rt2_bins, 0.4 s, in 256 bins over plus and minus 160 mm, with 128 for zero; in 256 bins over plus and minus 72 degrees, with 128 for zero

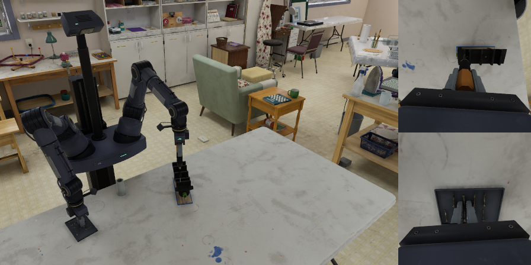R 423 -273 15, 0 0 -100, 98 18 0, 8. L 543 208 296, 0 0 -100, -86 50 0, 28. Base. Camera 1550 -423 1081, -70 52 -50, 59 81 1

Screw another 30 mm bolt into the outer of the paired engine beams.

0 128 128 128 128 128 128 255 129 128 118 128 128 128 255 128 128 128
